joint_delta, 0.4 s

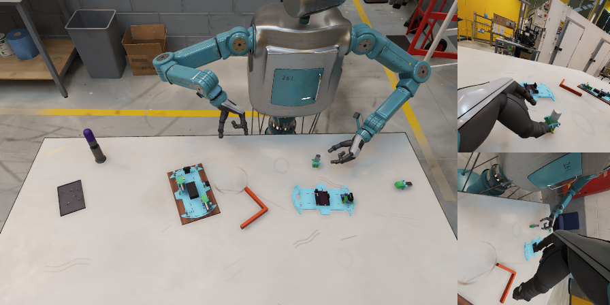R joints 25 74 -8 132 99 -72 -74, 393 -270 251, 52 0 -85, -28 95 -17, 58, tips 15 -3 124, 15 96 126, 6 43 74. L joints 11 65 -50 118 44 -3 67, 366 147 71, -3 -85 -53, -100 4 -1, 27, tips 15 -17 125, 15 -76 125, 6 -44 74. Torso joints 295. Base. Camera 1229 -296 1148, -64 0 -77, 2 100 -1

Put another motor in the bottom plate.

R501500499500500500500499t500501500m500500500 L449386559493442409484499t500500500i499499500m500500500 B500500500
